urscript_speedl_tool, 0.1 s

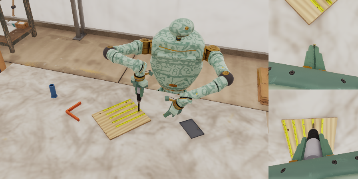R 33 1072 1332, 0 100 0, 69 0 -72, 30. L 205 1174 1239, -48 85 21, 39 -1 92, 2. Base. Camera 1240, 0 61 79, 100 0 0

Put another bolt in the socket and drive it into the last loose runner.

speedl(in_tool([-0.001, 0.000, 0.006, 0.00, 0.00, 0.00]), a=5) # right
rq_move(207) # right
speedl(in_tool([0.160, -0.050, 0.123, 0.00, 0.68, 0.04]), a=5) # left
rq_move(255) # left
set_base([0.000, 0.000, 0.00])
